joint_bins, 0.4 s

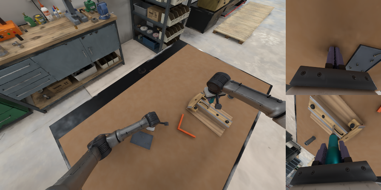R joints 82 60 -95 97 66 -94 39, 521 -442 227, 0 -41 -91, -1 91 -41, 34. L joints 30 4 -65 89 29 -98 141, 388 -58 17, 0 0 -100, -97 26 0, 3. Torso joints 391. Base. Head 0 60. Camera 227 0 763, 50 0 -87, 0 -100 0

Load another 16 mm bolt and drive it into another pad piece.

128 128 128 128 128 128 128 0 128 128 128 128 128 128 128 26 128 128 128 128 128 128
